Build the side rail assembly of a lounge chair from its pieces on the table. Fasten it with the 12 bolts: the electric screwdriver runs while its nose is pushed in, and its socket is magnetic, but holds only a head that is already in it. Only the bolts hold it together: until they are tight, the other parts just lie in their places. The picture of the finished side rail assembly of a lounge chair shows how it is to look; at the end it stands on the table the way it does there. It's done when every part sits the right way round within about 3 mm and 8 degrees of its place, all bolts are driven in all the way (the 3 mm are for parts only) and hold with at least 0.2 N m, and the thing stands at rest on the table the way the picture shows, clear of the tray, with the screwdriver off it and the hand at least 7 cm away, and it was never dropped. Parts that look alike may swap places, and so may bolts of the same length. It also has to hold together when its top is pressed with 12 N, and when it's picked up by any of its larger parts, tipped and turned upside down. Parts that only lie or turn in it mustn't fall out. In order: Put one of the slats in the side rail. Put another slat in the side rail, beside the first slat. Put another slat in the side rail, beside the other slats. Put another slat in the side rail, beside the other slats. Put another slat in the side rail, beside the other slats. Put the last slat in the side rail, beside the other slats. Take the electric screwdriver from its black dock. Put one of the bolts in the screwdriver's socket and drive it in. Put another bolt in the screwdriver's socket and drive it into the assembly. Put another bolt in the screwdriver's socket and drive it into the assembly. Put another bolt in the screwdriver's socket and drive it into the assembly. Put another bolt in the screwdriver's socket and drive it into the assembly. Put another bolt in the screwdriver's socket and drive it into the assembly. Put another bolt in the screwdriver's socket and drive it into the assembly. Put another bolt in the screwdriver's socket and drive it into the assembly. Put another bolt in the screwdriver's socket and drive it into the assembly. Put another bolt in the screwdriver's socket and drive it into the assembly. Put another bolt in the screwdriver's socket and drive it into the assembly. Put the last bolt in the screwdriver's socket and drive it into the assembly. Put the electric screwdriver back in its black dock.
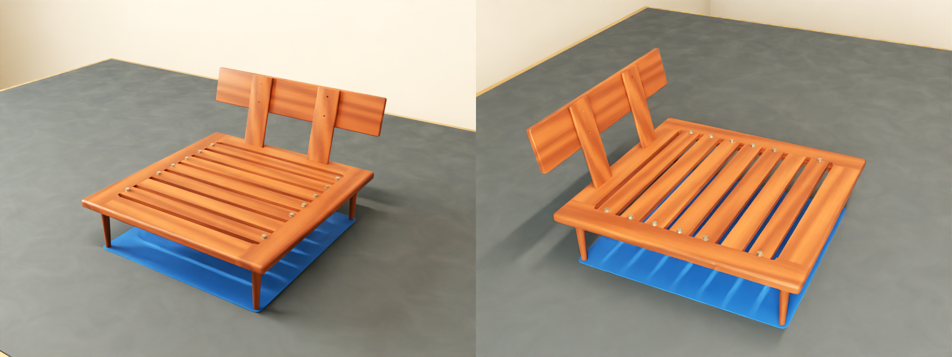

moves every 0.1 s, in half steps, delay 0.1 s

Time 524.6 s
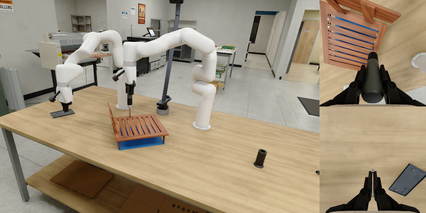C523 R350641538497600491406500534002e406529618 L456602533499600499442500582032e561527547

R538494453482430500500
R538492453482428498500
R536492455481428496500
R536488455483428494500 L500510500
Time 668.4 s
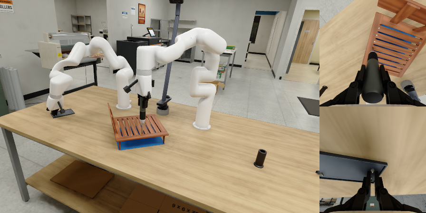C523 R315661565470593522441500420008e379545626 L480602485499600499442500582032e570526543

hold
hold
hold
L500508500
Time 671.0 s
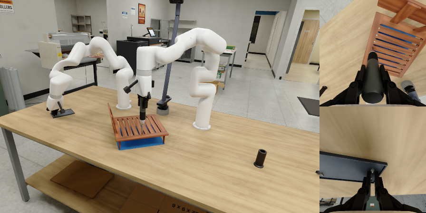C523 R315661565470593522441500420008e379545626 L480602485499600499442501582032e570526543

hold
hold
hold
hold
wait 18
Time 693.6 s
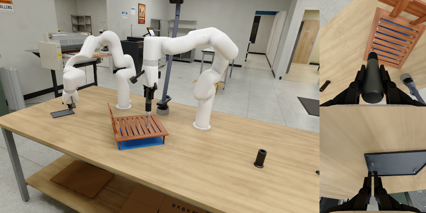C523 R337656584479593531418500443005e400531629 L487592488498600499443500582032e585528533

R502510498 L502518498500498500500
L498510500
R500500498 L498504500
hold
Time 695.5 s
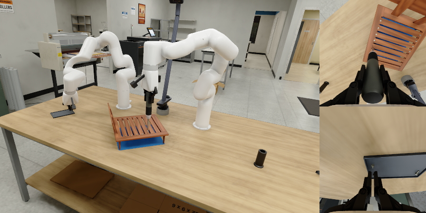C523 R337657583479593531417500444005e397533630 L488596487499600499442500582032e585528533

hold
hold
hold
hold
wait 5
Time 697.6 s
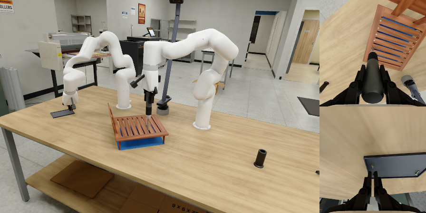C523 R337657583479593531417500444005e397533630 L488596487499600499442500582032e585528533

hold
hold
hold
hold
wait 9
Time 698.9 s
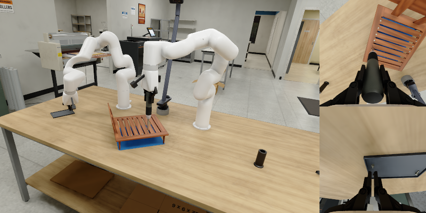C523 R337657583479593531417500444005e397533630 L488596487499600499442500582032e585528533

hold
hold
hold
hold
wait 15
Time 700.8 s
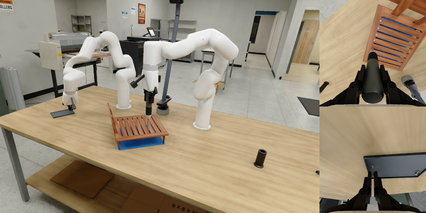C523 R337657583479593531417500444005e397533630 L488596487499600499442500582032e585528533

hold
hold
hold
hold
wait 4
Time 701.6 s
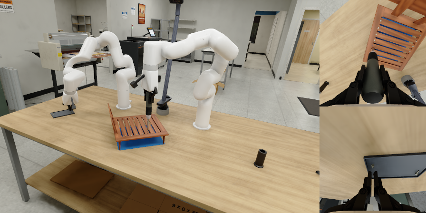C523 R337657583479593531417500444005e397533630 L488596487499600499442500582032e585528533

hold
hold
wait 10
R500502500 L500500500
R500506500 L498502500
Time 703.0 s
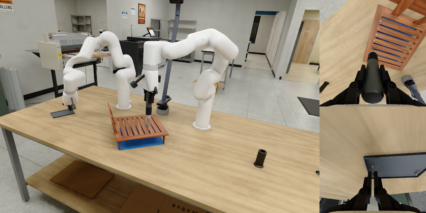C523 R337657583479593531417500444005e397533630 L488596487499600499442500582032e585528533

R498508500 L498504498
R498506500 L498506498
R500504500 L499506496
R502504498 L500504498
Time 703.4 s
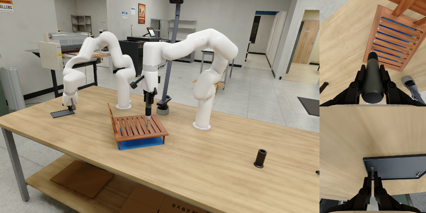C523 R337659583479593531417500444005e396533630 L487597487499600499442500582032e584528533

R504506499 L500502500
R502506500 L500502500
R501504496 L498502500
R497502494 L498502500
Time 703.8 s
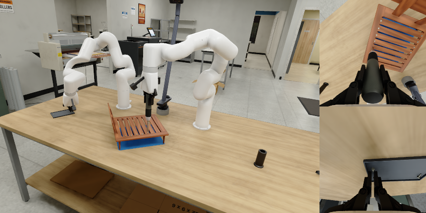C523 R337660583479593531417500444005e395534630 L487598487499600499442500582032e584528533

R497502494 L500502500
R495502495500500500504 L500502498
R497502492
R495502495
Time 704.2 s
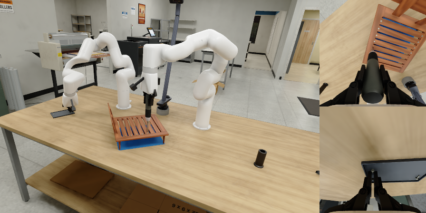C523 R337660582479593531418500443005e393535630 L487599487499600499442500582032e584527533

R496498497500502500500
R496494497500504500500
R498492498500510500500
R500490502500522500500
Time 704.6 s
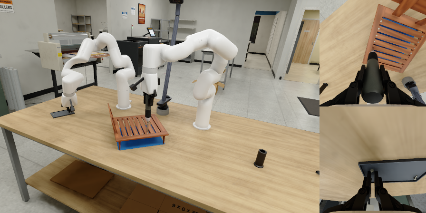C523 R336660581480593531417500445008e392535630 L487599487499600499442500582032e584527533

R503490506500526500500
R503490504500524500500
R503494504500516500500
hold
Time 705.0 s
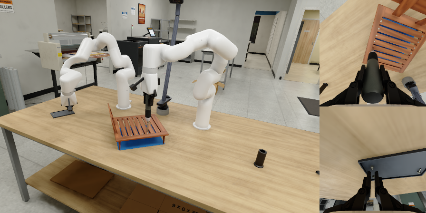C523 R336658582485593534409500459008e392535630 L487599487499600499442500582032e584527533

hold
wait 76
R498504500500496500500 L500500500
R498508500500492500500 L502502502
R500512502500490500500 L502504502
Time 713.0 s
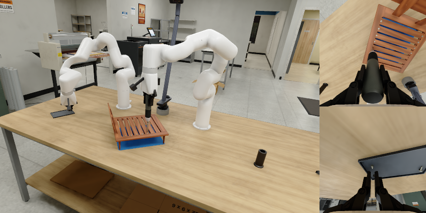C523 R336658582485593534408500461008e392535630 L487599487499600499442500582032e584527533

R502510500500492500500
R500508502 L500502500
R500506500
R498504500 L500498498
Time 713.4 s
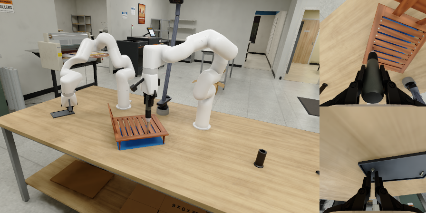C523 R336660582484593534410500456008e391536630 L487600487499600499442500582032e584528533

R498502498 L497498496
R498502500 L499498496
L504498499
L504500501498500500500
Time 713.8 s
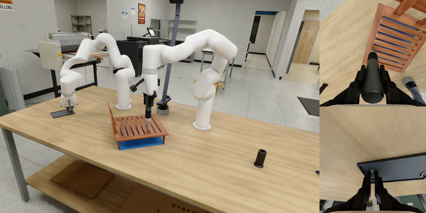C523 R336661582484593534410500456008e390537630 L487600486499600500442500582032e583527533

L503500504
L499500506
L496500503
L494500501
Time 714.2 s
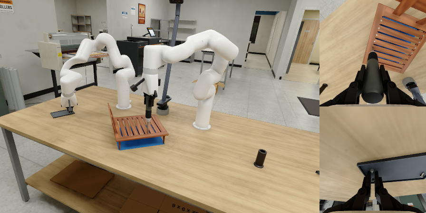C523 R336661582484593534410500456008e390537630 L488600487498600499442500582032e585528532

L496498499
L497500496
L501500496
L504500497
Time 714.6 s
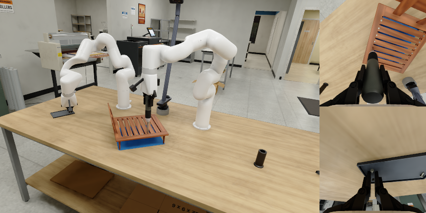C523 R336661582484593534410500456008e390537630 L487600487500600499442501582032e583527533

hold
L504500501
L503500504
L500502502
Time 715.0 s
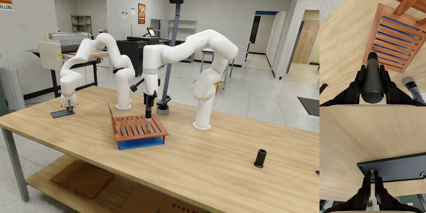C523 R336661582484593534410500456008e390537630 L488600487499600499442500582032e585528532

L498502500
L498502500
hold
hold
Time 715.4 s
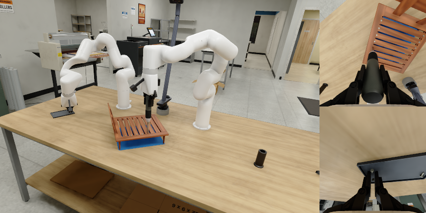C523 R336661582484593534410500456008e390537630 L487600487499600499442501582032e584528533

hold
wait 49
R500502500500500500495
hold
L500504500
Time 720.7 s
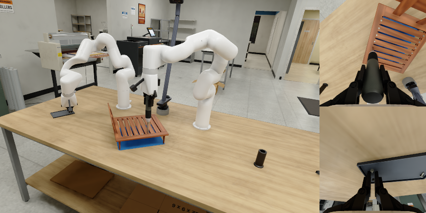C523 R336661582484593534410500456005e390537630 L487600487499600499442500582032e584528533

R502496500 L500506502
L500508502
R498502500 L500510500
L502510500
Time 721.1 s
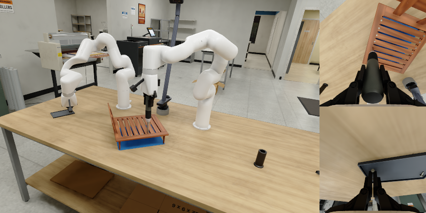C523 R336660582484593534410500456002e391536630 L487601487499600499442501582032e584528533

R500502500 L502510500
L502510502
hold
R500498502 L500510500
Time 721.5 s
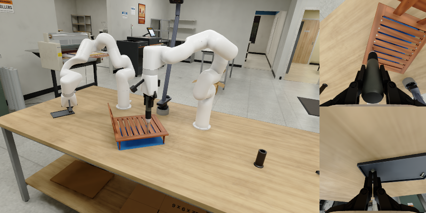C523 R336661582484593534410500456002e390537630 L487602487499600499442501582032e584528533

R500494502e509492495
R500486500 L500510500
R500478498
R500472498
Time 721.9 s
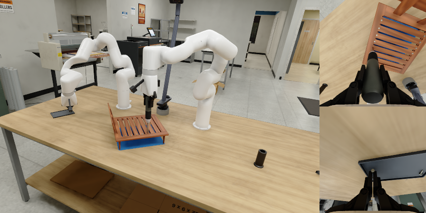C523 R336659582484593534410500456002e392535630 L487602487499600499442501582032e584527533

R505468491498498498500 L502508500
R510466485496494497500
R515466476491490495500
R522470465489488493500
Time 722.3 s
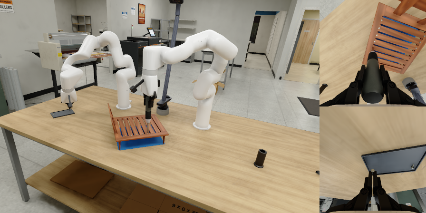C523 R338652580484594531412500453002e398532629 L487602487499600499442500582032e584528533

R526472450487484492500e528488500
R530476437484478488500 L502508500
R531482431482476486500
R533486427480476485500
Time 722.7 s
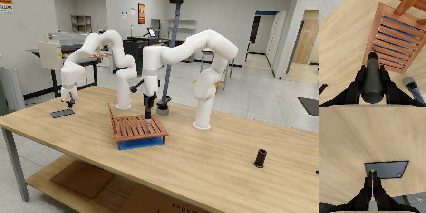C523 R344646568487597518419501441002e404530629 L487602487499600499442500582032e584528533

R538484424480474483500 L502508500
R539484426481474480500 L500510502
R545484425481474480500
R545486425483474480500
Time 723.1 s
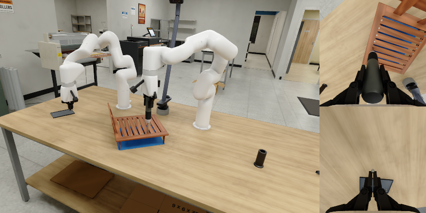C523 R352643552499600502432501426002e397534635 L487602487499600499442500582032e584528533

R544486421485474480500
R540486422485474480500
R541488426485474478500
R541490428487474478500 L500506500
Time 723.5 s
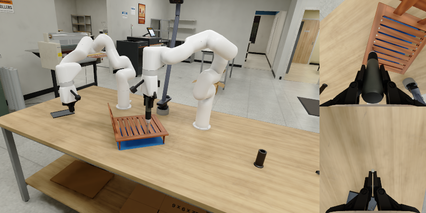C523 R362639535515599492449500414002e386540635 L487602487499600499442501582032e584528533

R541488428489474477500
R540484424491474477500
R538486424491476477500 L502508500
R541486430493478479500
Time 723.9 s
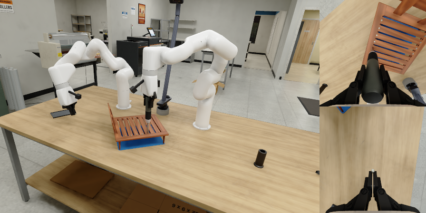C523 R371636519534594489467501406002e374550628 L487602487499600499442501582032e584527533

R537484445495480480500
R531480458496484484500
R524482467496490488500 L500508500
R523480475497492492500
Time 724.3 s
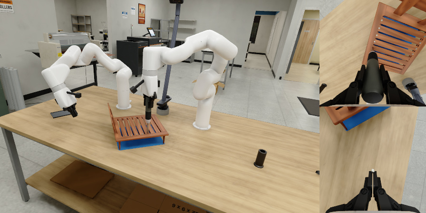C523 R378633507547588491480501402002e368558618 L487602487499600499441500581032e584528533

R519482487 L502508500
R511486494500498498500
R508492499
R504494499
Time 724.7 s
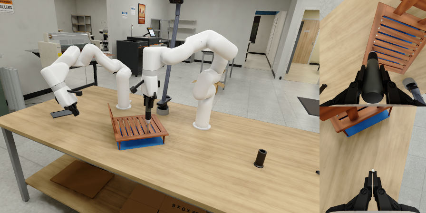C523 R382629505550586492483501401002e367559614 L487603487499600499442500582032e584528533

L502508500
hold
hold
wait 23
L502504500
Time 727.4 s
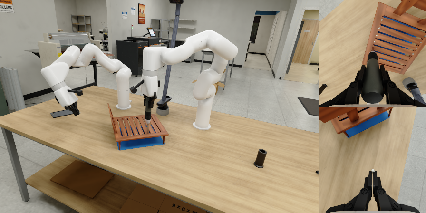C523 R382629505550586492483501401002e368559614 L487603487499600499442500582032e584528533

L502500500
L500494500
L498482498
L496470499500498502500
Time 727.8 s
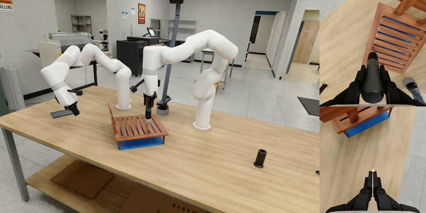C523 R382629505550586492483501401002e368559614 L487602487499600499442500582032e584528532

L487450496503496504500e485496510
L478444499504494503500
L464440503507492507500
L454438504510486511500e458496518
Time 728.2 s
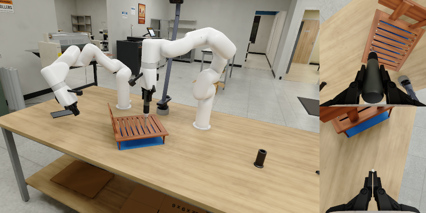C523 R382629505550586492483501401002e368559614 L484592487496600501440497580032e582527534

L442440506512482515500e458500506
L430440507513480519500
L422446508515476520500
L419454513515476522500
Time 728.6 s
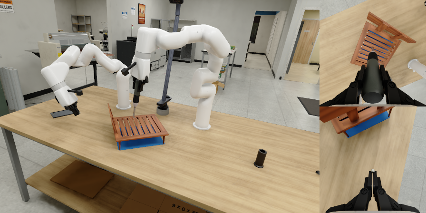C523 R382629505550586492483501401002e368559614 L470579488484598510430482569032e574527535

L418458517513476522500
L416454517513476524500
L417456515512474527500
L421462513509474525500
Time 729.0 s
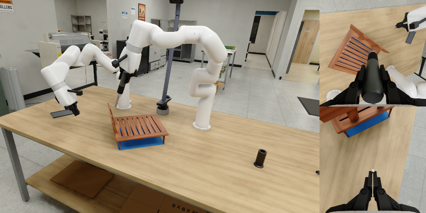C523 R382629505550586492483501401002e368559614 L452570492466593515423463552032e570531526

L421474515509478525500
L429492511507478523500e492506489
L437514512505480524500
L444530518505484520500
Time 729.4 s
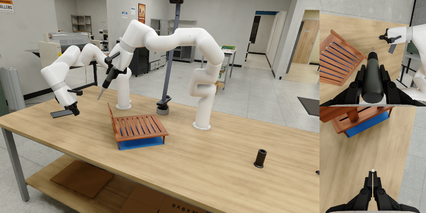C523 R382629505550586492483501401002e368559614 L436566494448584513423447536032e567532523

L450550517504488516500
L459560511502490512500
L469564508499492510500
L475552507
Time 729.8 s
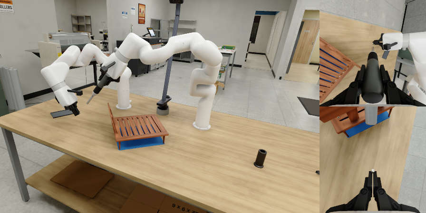C523 R382629505550586492483501401002e368559614 L426578497439579510426439527032e564533522

L478542505501498504500
L482530504
L488514504
L492506503
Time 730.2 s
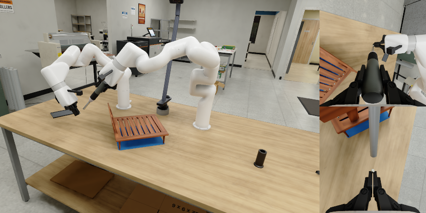C523 R382629505550586492483501401002e368559614 L422587498437577509427437526032e561536519

hold
L500500500
hold
hold
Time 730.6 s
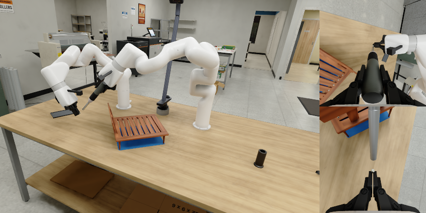C523 R382629505550586492483501401002e368559614 L421587498437577509427437526032e560536519

hold
hold
L500498500500500502500
hold
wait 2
